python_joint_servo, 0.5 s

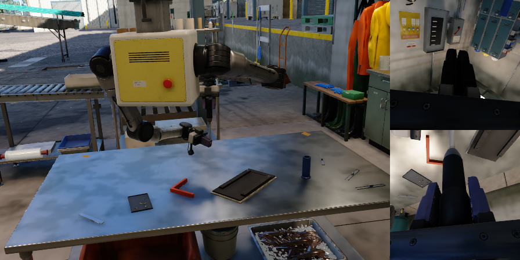R joints 65 40 -79 122 86 -98 80, 368 -138 367, -25 0 -97, 0 -100 0, 35. L joints 19 -8 -28 60 78 -89 80, 377 -128 171, -49 -84 -24, 87 -50 0, 2. Torso joints 542. Base. Camera -1382 -432 819, 93 20 -31, 19 -98 -5
right.servo_j([1.130, 0.700, -1.375, 2.122, 1.495, -1.706, 1.404])
right.gripper.move(0.035)
left.servo_j([0.323, -0.144, -0.483, 1.044, 1.355, -1.556, 1.396])
left.gripper.move(0.002)
torso.move(0.542)
base.move(0.000, 0.000, 0.000)

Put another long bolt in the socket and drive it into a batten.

right.servo_j([1.117, 0.699, -1.382, 2.115, 1.477, -1.697, 1.396])
right.gripper.move(0.000)
left.servo_j([0.324, -0.145, -0.482, 1.042, 1.357, -1.556, 1.394])
left.gripper.move(0.004)
